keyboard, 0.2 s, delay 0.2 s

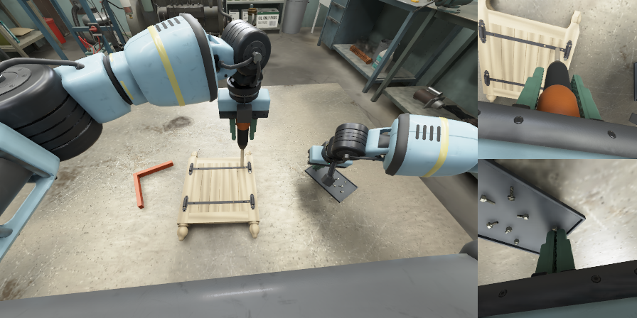R 277 493 355, 5 94 34, -99 0 15, 2. L 11 324 338, 0 100 0, 100 0 2, 37. Base. Head -5 52. Camera 1271, 0 79 62, 100 0 0

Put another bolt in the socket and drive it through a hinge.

R> a13 r13 s5 k1 e5 j6 x2 L> a1 f5 x37
